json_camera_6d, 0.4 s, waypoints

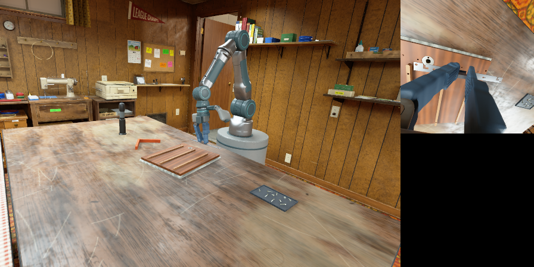R 26 40 1198, 8 99 14, 79 3 -61, 17. Base. Camera 1213, 7 -96 -28
{"arm": {"position": [0.026, 0.040, 1.198], "rotation": [0.605, -0.162, 0.779, 0.792, 0.027, -0.610], "gripper": 0.017}, "base": [0.000, 0.000, 0.000]}

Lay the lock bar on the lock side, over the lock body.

{"arm": {"position": [-0.014, 0.046, 1.226], "rotation": [0.600, -0.179, 0.780, 0.794, 0.019, -0.607], "gripper": 0.015}, "base": [0.000, 0.000, 0.000]}
